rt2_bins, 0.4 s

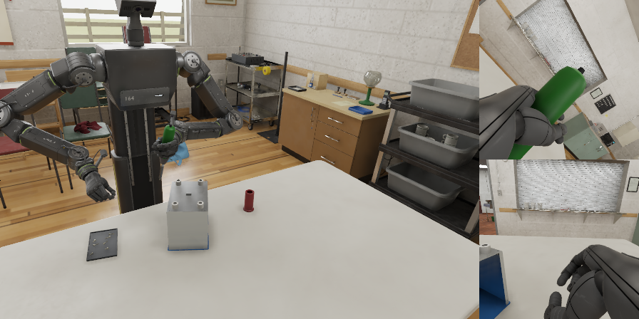R 363 -209 177, 40 56 -72, 91 -35 23, 4, tips 15 28 90, 15 52 92, 6 36 62, -8 34 56, -18 33 50. L 412 -69 371, 26 -96 14, -96 -25 8, 0, tips 13 -45 102, 17 -65 105, 3 -39 104, -10 -50 102, -23 -52 91. Base. Camera 1340 -369 791, -74 51 -44, 54 84 5

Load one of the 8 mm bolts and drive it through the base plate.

0 127 121 131 91 139 169 244 128 128 128 128 128 128 128 128 128 128 128 128 128 128 128 88 151 117 144 88 108 255 128 128 128 128 128 128 128 128 128 128 128 128 128 128 128 128 128 128
